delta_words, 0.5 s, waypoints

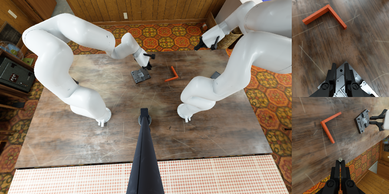R 377 526 593, -61 79 -6, -79 -60 12, 2. L 24 649 519, 55 82 -15, -29 2 -96, 15. Camera 782, 0 93 36, 100 0 0

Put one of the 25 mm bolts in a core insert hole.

R left 104 down 54 near 17 tipnear 22 cw 27 tipleft 3 close 2 L right 44 up 31 away 19 tipnear 1 ccw 14 tipright 3
